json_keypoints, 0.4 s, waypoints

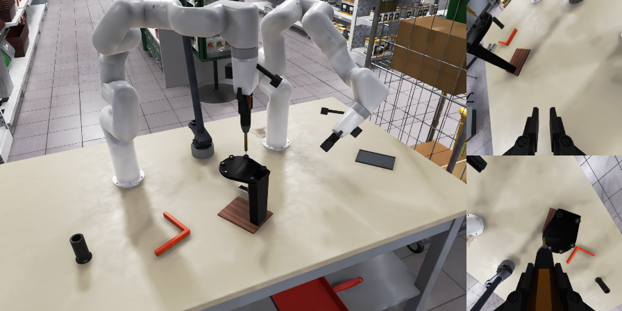R 378 48 392, 0 1 -100, 76 -65 -1, 30. L 364 382 157, 0 -72 -70, -74 47 -48, 16. Camera 1282 -328 856, -78 29 -55, 36 93 -3
{"right": {"points": [378.0, 47.7, 512.3, 358.7, 64.7, 392.4, 396.9, 32.3, 392.1]}, "left": {"points": [364.3, 467.6, 240.9, 350.8, 389.9, 148.7, 377.4, 373.2, 165.9]}}

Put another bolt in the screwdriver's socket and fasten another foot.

{"right": {"points": [377.9, 47.6, 513.4, 362.3, 61.4, 393.5, 393.0, 35.3, 393.3]}, "left": {"points": [370.5, 545.8, 231.2, 362.5, 505.7, 117.0, 377.7, 477.2, 131.4]}}
